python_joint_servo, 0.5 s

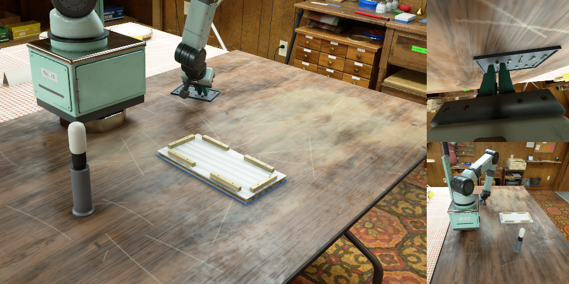R joints -50 62 7 129 -47 -43 -19, 106 371 27, -28 60 -75, -91 -42 0, 11. Camera 1155 -823 655, -57 68 -46, 75 66 5
arm.servo_j([-0.876, 1.088, 0.130, 2.253, -0.816, -0.749, -0.328])
arm.gripper.move(0.011)

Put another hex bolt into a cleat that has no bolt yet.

arm.servo_j([-0.888, 1.111, 0.125, 2.249, -0.788, -0.771, -0.352])
arm.gripper.move(0.000)
